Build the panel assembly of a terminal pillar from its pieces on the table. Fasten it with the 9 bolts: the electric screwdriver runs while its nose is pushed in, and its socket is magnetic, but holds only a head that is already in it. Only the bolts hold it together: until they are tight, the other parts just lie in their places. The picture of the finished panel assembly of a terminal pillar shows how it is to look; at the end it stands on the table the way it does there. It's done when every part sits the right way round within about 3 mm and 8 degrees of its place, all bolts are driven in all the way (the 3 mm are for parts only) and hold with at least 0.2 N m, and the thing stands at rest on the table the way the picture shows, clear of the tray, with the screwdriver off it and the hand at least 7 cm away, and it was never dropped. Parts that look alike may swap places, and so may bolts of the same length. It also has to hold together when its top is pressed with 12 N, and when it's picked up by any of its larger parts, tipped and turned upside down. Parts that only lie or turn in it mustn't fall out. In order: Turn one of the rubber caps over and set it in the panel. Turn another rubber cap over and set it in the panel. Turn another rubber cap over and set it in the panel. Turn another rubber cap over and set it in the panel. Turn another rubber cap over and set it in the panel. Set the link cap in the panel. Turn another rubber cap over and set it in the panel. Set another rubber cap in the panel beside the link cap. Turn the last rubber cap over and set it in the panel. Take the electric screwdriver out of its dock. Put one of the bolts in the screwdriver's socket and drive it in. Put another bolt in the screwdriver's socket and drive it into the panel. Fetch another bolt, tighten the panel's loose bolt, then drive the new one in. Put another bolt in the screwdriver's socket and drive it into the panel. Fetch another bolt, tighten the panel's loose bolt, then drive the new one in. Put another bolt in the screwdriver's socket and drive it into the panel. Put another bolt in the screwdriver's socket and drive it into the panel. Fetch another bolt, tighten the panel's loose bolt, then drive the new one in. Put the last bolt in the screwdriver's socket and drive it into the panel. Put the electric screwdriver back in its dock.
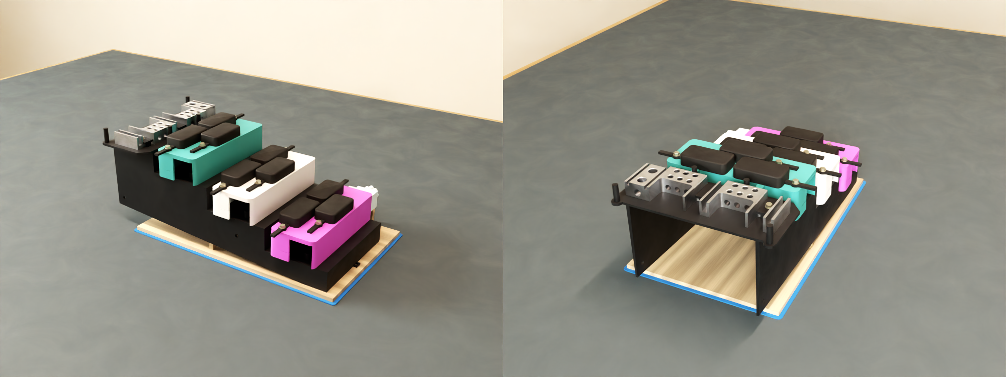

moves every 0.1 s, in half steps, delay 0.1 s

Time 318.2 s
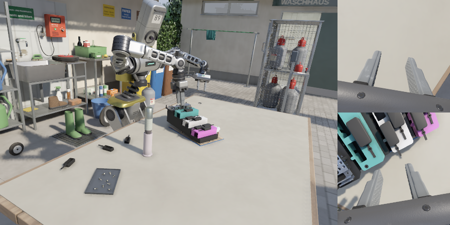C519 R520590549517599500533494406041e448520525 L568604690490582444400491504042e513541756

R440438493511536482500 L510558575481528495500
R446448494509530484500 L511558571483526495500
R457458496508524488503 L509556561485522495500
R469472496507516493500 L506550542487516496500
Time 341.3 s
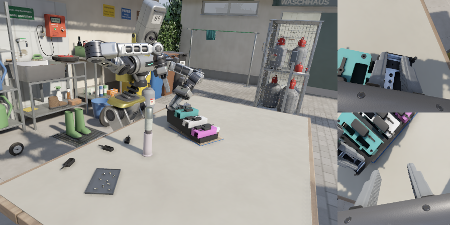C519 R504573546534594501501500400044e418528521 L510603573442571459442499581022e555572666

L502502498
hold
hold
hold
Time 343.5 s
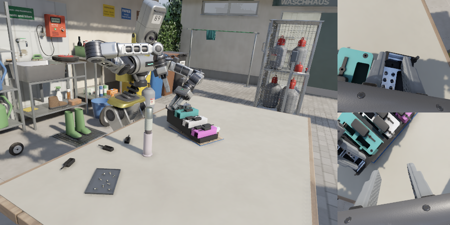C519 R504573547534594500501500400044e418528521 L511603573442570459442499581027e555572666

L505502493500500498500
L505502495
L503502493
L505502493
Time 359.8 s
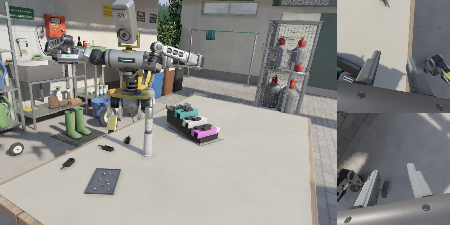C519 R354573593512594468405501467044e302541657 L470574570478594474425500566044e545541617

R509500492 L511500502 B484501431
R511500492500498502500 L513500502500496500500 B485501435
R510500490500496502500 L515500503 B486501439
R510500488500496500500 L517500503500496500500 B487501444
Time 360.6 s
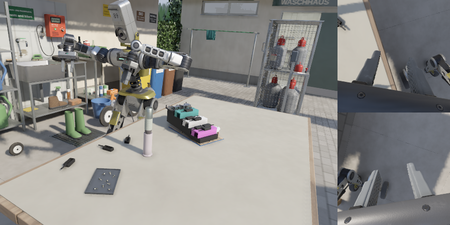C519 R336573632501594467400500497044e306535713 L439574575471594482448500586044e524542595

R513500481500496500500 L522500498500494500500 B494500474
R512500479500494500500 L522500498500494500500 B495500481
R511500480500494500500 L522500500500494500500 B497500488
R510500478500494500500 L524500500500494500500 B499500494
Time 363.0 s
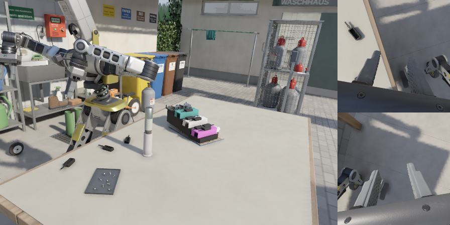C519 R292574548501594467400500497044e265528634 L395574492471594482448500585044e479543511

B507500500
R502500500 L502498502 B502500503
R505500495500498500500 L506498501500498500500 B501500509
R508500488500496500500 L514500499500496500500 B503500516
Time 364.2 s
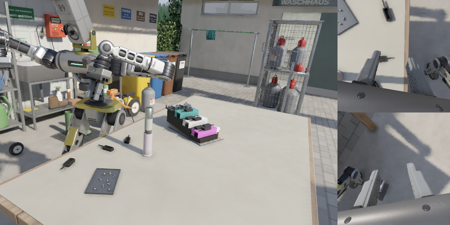C519 R310574510512594469406500466044e260523589 L426574489479594474423501564044e498545529

R514498489498496500500 L518500507500496500500 B516501568
R512500490500496500500 L514500508500496500500 B516501571
R513500492500496500500 L511500506500496500500 B517501574
R511500496500496500500 L511500506 B518501577
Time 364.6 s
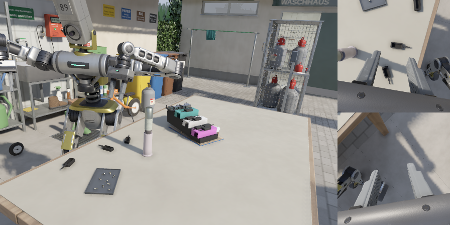C519 R332574487519594472417500444044e265521553 L449574496486594469410501544044e510546551

R509500496500496500500 L509500506500498500500 B519502580
R509500496 L507500507500496500500 B519502581
R509498496500498498500 L505500507 B519501582
B519501583
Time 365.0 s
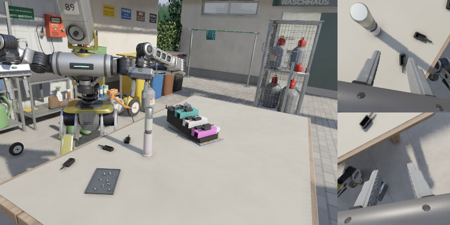C519 R362573469526594479435500424044e280521515 L473574508494594466402501518044e516546577

R502500500 L500500502 B520501583
B520502582
B519502581
R496500501 L500500498 B518501579
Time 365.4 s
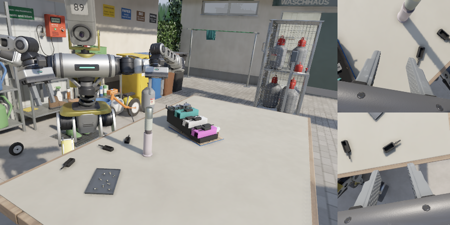C519 R394573458531594486457501410044e303520482 L491574525503594466400501492044e515547603

R494500501 L499500496 B518501577
R492500499500502500500 L497500492500502500500 B518501574
R492500499 L499500492 B517501571
R489500498500504500500 L498500490500502500500 B515501567
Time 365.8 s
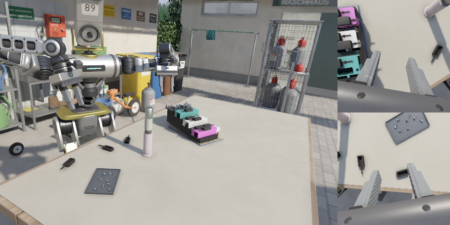C519 R424573456533594493479501402044e330521458 L503574542511594467405501470044e509546625

R487500496 L498500488500504500500 B514501562
R487500496500504500500 L497500486 B514501558
R487500494500504500500 L497500484500504500500 B513501553
R484500493500504500500 L499500484500504500500 B511500547
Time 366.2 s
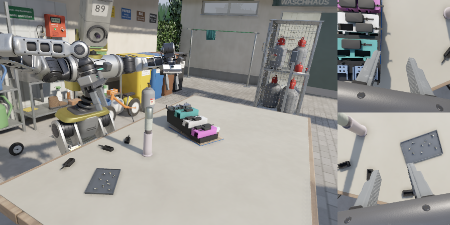C519 R446573459534594499494501400044e354522444 L510574556516594470411501455044e501546640

R482500491498504500500 L499500482500506500500 B509500541
R482500489500506500500 L498500480500506500500e513490483 B508500535
R482500491500506500500e478506502 L502500479500504500500 B507500528
R480502491500506500500 L500500478500506500500e513492481 B505500521
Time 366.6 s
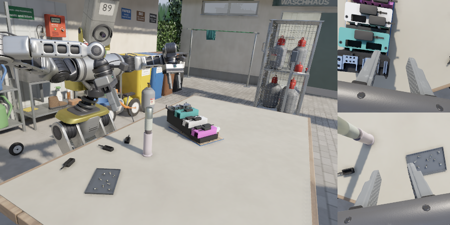C519 R457573460533594502503501400044e370523436 L513573563518594471415500448044e497545647

R480500489500506500500 L500500478502506500500 B503500515
R480496489500506500500 L500496478500506500500 B502500509
R480500489500506500500 L500502480500506500500
R482500489 L502500479500504500500
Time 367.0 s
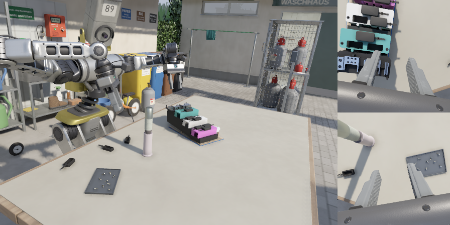C519 R458573460533594501502501400044e372525434 L514574562518594471414500448044e497544647

R486500492500504500500 L499500484500504500500
R493500495 L498500490
hold
hold
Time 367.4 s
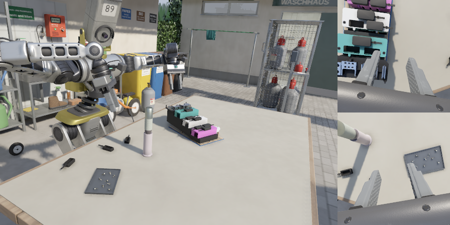C519 R455573458534594500500501400044e369528434 L514574559517594471413501450044e499543644

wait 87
R499502504498498500500
R499510514496492503500
R501520526495482505500
R501530540491470506500
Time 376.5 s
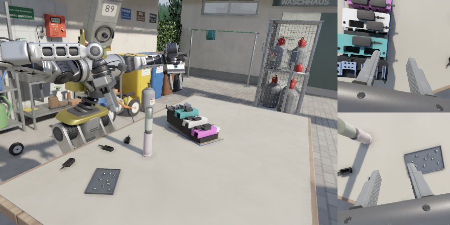C519 R455574460533594500502499400044e370527434 L514574559517594471413501450044e499543644

R500540555487458508500
R498550567486450511500
R500554575486446513500e572470507
R500554575486444513500
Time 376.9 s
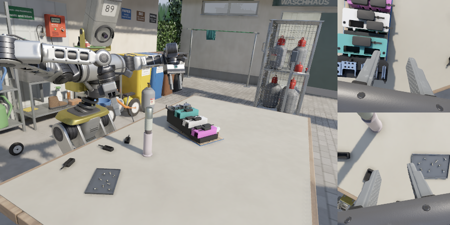C519 R455583471526596500532492406044e379524434 L514574559517594471413501450044e499543644

R498552576488444512500
R495552574490444512500
R496552576490444512500
R500556579492444512500e609496539
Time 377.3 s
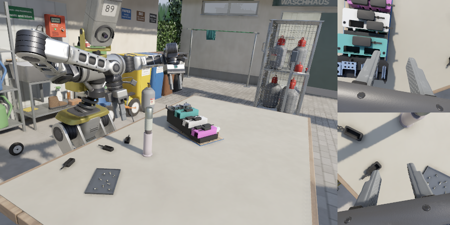C519 R454595488516599500569488429044e399519437 L514574559517594471413501450044e499543644

R503560581494444511500
R504560579496444513500
R505560574496444513500
R505562570498448511500
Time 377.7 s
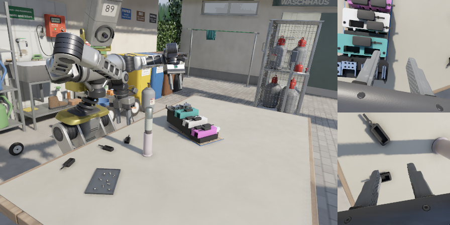C519 R454608505507600499594493466044e424521447 L514574559517594471413501450044e499543644

R503558558499458508500
R499550541501470506500e548530540
R499538527501480504500
R498526513500490502500
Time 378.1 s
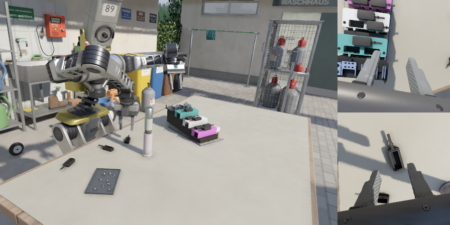C519 R455621518500600499600500498044e440529458 L515574559517594471413501450044e499543644

R498516502
R500508500
hold
hold
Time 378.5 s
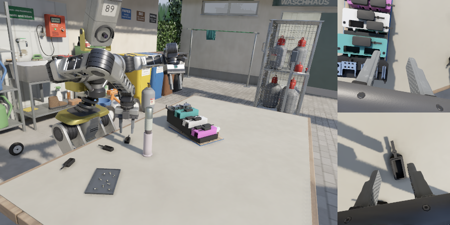C519 R455625520499600499600501503044e442532460 L514574559517594471413501450044e499543644

hold
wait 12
R501502496
R502508489
R502516479
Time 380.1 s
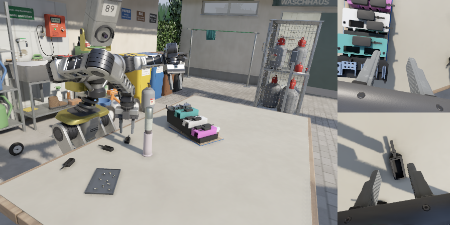C519 R455625519499600499600501502044e442532460 L514574559517594471413501450044e499543644

R505526471
R507528470
R504526479500498500500
R502522487
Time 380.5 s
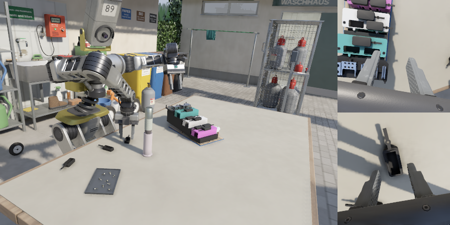C519 R456630513499600499600501503044e440535457 L514574559517594471413501450044e499543644

R501518496
R500514500
R500510500
R500506502
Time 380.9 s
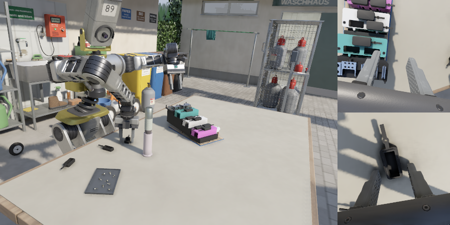C519 R456634513499600500600501503044e440537456 L514574559517594471413501450044e499543644

hold
hold
R500500500502500500460
R500500500502500500460
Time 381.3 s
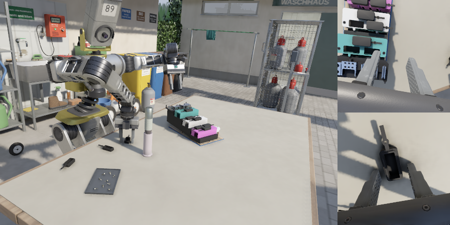C519 R456635513499600500600501503039e441538457 L514574559517594471413501450044e499543644

R500500500500500500475
hold
hold
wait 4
R500492500
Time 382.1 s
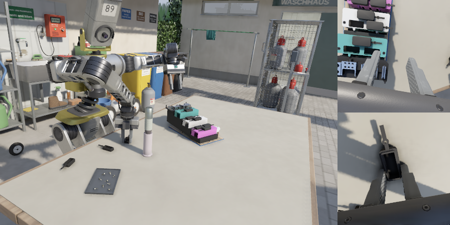C519 R456635513499600500600501503025e440538456 L514574559517594471413501450044e499543644

R500484500
R498470500
R498460498
R500456500
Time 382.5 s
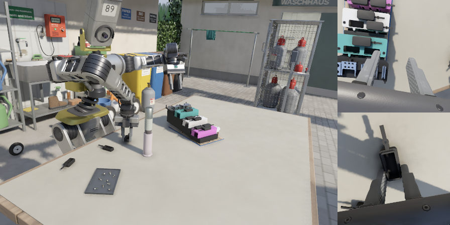C519 R456631513499600500600501503025e439536456 L515574559517594471413501450044e499543644

R502456500
R502466500
R502480500e494482501
R502490500
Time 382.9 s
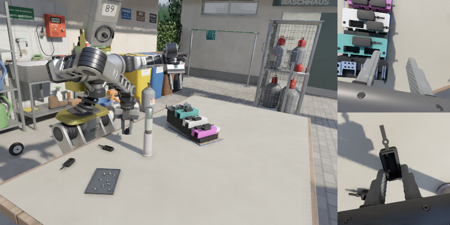C519 R456622513499600500600501503025e436530454 L514574559517594471413501450044e499543644

hold
hold
hold
hold
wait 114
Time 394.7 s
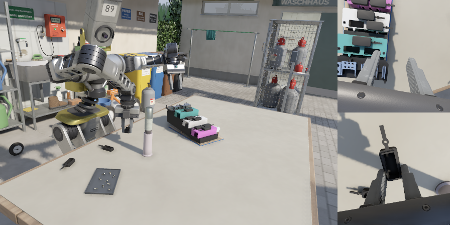C519 R457621513499600500600501503024e436529455 L514574559517594471413501450044e499543644

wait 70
R500496500 L500498498498500502500
R502486502504500497500 L499496496495496505500
R510476508507498495500 L499492492490492510500
R519466517515494491500 L497488486483490519500
R529456527522492488500 L499484482476486527500
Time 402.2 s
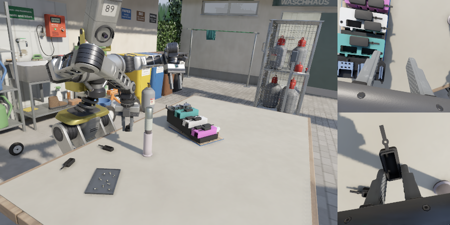C519 R457618513501600503600499504024e435527453 L514573558514593468415495448044e499544644

R541446533527490483500 L498478478474482533500
R554440537533488478500 L498472476471480540500
R559438536538486473500 L498470476469482542500
R561432532539486470500 L496470476471482544500
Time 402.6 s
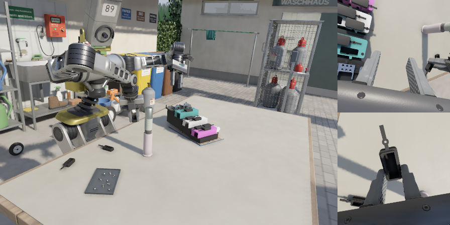C519 R466606520513596523598485510024e428528448 L514568554497587450427464442044e497545646

R558422526539488468500e464522468 L496468476474482545500
R559418520539488468500 L497468474474484547500
R563420513539488467500 L499468474476486547500
R565420509538488465500 L500468476476488547500
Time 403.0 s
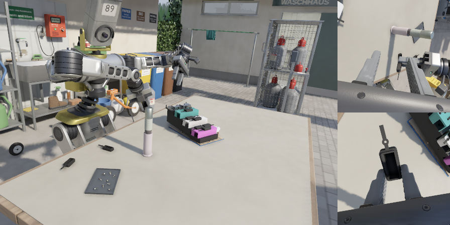C519 R479590527530580552591459511024e421533441 L513561548477570432454431445044e497547647

R561414509538490465500 L500468476476490549500
R558412508538492465500 L500468478479490551500
R558416504536492463500 L498466478481492550500
R557418498536494463500 L498464478481496550500
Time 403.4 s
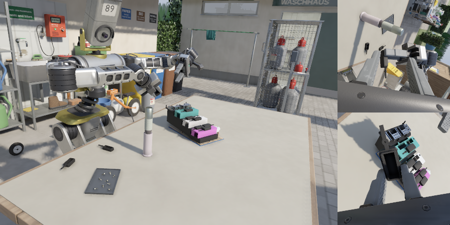C519 R493571529543552574576435502024e418545437 L513554543462545419489411456044e498549646

R555418492534494463500 L498464478481498552500
R552424482530496466500 L498466480483500550500
R545436480527498471500 L499470484486500543500
R535450481522500476500 L499476486488502533500
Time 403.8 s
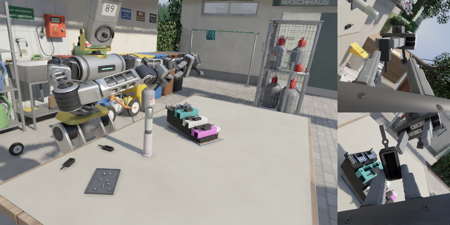C519 R505553526549519585556418486024e421561440 L513546538452516414525408469044e499553644

R524466487515500483500 L502484491492502522500
R515480493510500490500 L501490496495500515500e502498498
R508492497 L500496498497500507500
hold
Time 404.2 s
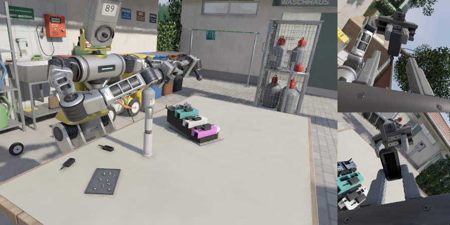C519 R511545523550501587544414475024e424569444 L513542536450500414543413475044e500554642

hold
L498500500
hold
hold
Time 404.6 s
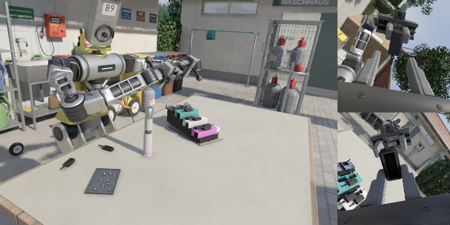C519 R511545523550500587544414475024e424569444 L512542536449500414543413475044e500554642

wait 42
L499500496
L494500489
L486500478500500502500
L480498467503500504500
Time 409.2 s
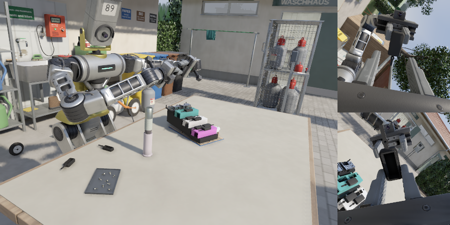C519 R511545523550500587544414475024e424569444 L512542535449500414543413475044e501554642

L479496463
L482496469500498502500
L487498476
L491500483
